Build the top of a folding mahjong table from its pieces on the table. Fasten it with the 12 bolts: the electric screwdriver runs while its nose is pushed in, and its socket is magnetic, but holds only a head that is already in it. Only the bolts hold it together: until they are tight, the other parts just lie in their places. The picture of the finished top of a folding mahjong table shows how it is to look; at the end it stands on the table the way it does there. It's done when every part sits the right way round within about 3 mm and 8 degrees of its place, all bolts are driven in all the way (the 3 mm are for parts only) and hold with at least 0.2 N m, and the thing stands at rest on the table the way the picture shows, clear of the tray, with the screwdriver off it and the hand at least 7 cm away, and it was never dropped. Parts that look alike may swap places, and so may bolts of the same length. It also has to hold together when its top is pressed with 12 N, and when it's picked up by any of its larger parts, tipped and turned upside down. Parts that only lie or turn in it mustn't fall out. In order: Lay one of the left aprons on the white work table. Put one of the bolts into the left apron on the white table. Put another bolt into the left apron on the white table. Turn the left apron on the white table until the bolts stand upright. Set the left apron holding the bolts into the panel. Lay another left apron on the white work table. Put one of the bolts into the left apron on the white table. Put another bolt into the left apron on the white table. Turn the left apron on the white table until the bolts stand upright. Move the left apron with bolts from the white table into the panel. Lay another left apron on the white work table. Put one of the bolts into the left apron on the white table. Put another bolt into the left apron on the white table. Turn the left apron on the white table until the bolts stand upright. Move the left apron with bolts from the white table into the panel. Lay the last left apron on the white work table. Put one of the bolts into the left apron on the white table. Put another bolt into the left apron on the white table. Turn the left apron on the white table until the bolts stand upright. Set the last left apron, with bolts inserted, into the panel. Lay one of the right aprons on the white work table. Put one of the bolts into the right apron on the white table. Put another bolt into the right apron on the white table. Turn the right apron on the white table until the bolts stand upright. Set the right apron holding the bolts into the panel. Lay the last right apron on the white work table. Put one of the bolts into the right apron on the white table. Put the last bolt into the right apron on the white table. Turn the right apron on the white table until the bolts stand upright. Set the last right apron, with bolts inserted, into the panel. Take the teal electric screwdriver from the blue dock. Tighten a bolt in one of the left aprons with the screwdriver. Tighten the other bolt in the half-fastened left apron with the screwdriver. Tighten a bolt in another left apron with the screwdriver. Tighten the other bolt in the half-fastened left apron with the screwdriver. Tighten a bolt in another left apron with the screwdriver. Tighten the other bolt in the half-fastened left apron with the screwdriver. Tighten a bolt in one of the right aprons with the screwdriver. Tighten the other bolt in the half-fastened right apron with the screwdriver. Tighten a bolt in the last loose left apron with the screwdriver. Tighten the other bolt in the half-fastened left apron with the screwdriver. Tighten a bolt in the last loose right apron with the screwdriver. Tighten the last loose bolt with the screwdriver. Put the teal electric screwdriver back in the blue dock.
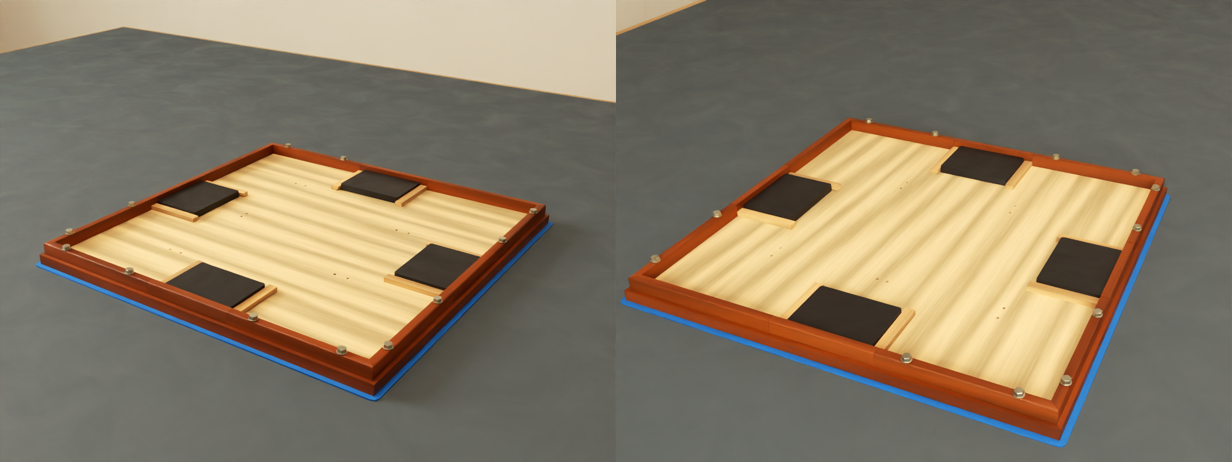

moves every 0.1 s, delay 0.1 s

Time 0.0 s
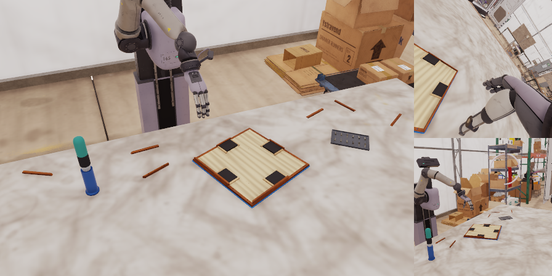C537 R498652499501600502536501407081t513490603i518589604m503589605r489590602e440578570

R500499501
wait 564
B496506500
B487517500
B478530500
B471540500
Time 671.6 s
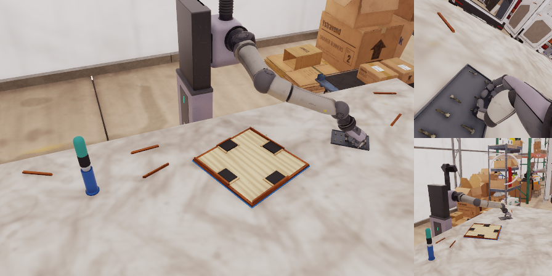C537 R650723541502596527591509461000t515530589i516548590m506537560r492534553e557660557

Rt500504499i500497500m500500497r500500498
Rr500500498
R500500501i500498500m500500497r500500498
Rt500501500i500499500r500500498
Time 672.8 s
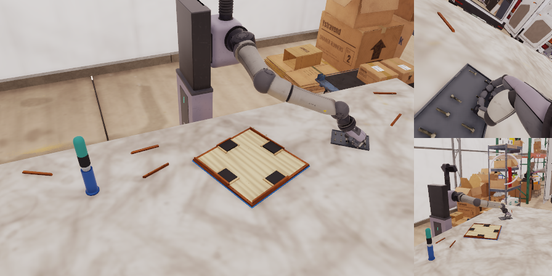C537 R649723541502596527591509461000t515533589i516545590m506537559r492534552e557660557

Rr500500502
Rt500498501i500498502m499500503r500500503
hold
Rt499500500i499502501
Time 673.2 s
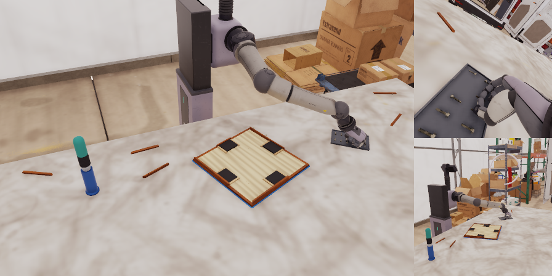C537 R650723541502596527591509460000t515532590i516544591m505536562r492534555e557660557

Rt500503499i500501500m500500499
Rt500505498i500500499m500500498r500500498
Ri500498500m500500497
Rt500503499m500500497r500500497
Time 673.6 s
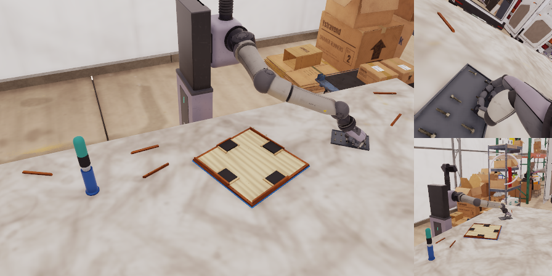C537 R649723541502596527591509461000t515533589i516544590m505537561r492534554e557660557

Ri500497499
Rt501504498m500500497r500500498e502495500
R499500501t501505498i501496498r500500498
R499498501t501506498m500500497r500500498
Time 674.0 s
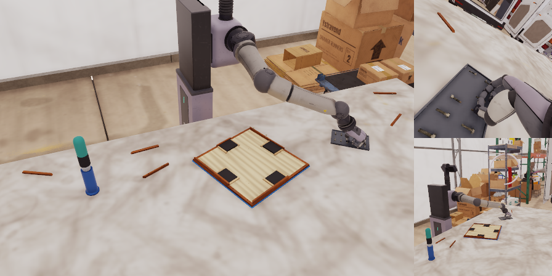C537 R650723541502596527591509461000t515533590i516544590m505537557r492534552e557660557

R499496501r500500498
R500493501m500500498r500500498
R500492501i501495497m500501498r500501498
R500493501
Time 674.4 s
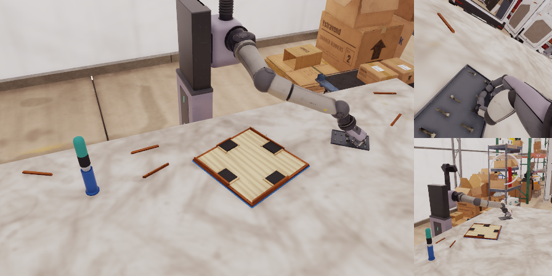C537 R649722541502596527591509461000t515534590i516545591m505537555r492534549e556659557

Rr500501499
Rm500500499r500501499
hold
hold
hold
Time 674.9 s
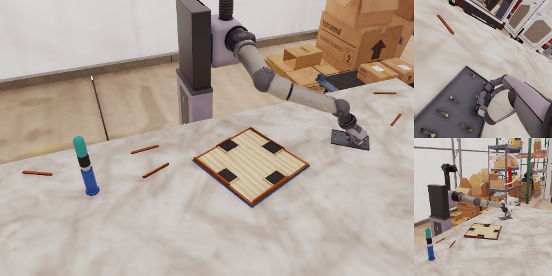C537 R649721541502596527591509461000t515534590i517544591m505537553r492536547e556659557

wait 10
R500498502t501504498i500495497
R500494504t501503498i500496497
R500491510500499500500i499497498
R499490524499496500500t500502499m500500501
R499491538498494500500i500498499r500500501
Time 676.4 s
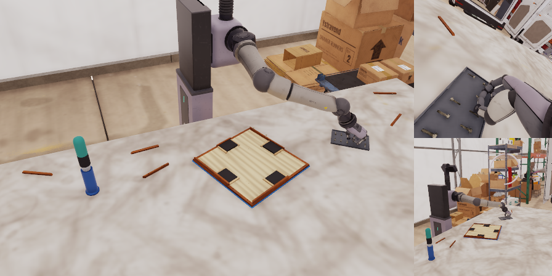C537 R649719542502596527592509461000t515534590i516544591m505537553r492536547e556659556

R499493550497491499500t500502499m500500502
R500495557497490499500m500500502r500499502
R500497561497490499500m500500502
R499498562497490499500t500501500
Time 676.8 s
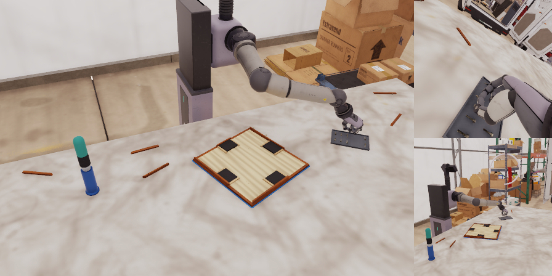C537 R649717556500597524595507469000t515534590i516545591m505537554r492536548e552658556

R499497563497489499500m500500501r500500501
R499497563497489499500m500500501
R500497562497489499500t500502499
R500498561497490498500m500500501
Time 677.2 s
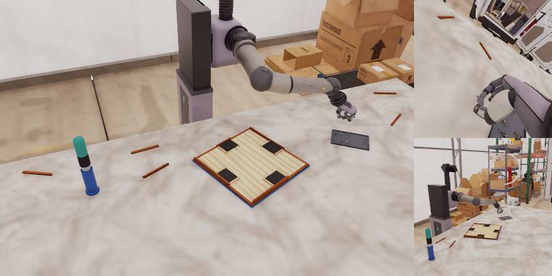C537 R648716580499598519598505482000t515533591i516544591m505537556r492535550e555657556

R500499560497490498500
R499499558497490498500
R499499551498491499500r500500501
R499498542498492499500
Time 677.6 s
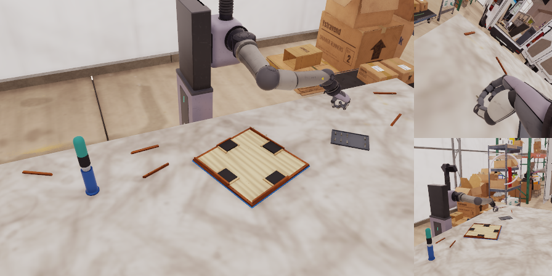C537 R648716600499599515600502494000t515533591i516544591m505537556r492535550e561657558

R499499530
R499499519499497499500
R499499510
hold
